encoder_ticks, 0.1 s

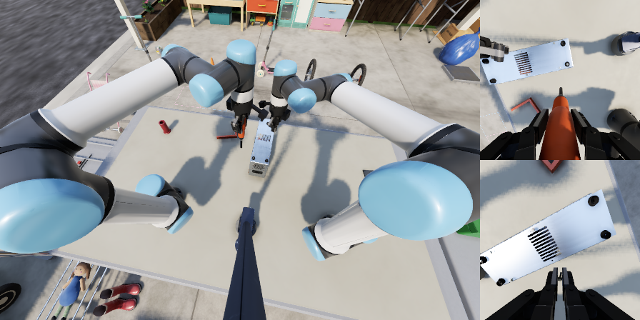R joints 28 7 98 100 91 148, 447 -62 239, -7 -6 -100, 87 -50 -3, 6. L joints 33 -11 101 91 89 -73, 337 82 343, 0 -1 -100, -96 26 -1, 42. Camera -95 12 846, 48 9 -87, 18 -98 0
2372,2127,3158,3184,3083,3738,6,2418,1925,3193,3079,3066,1221,42

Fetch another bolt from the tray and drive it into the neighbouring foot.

2386,2137,3179,3200,3072,3739,5,2418,1925,3192,3078,3067,1221,33
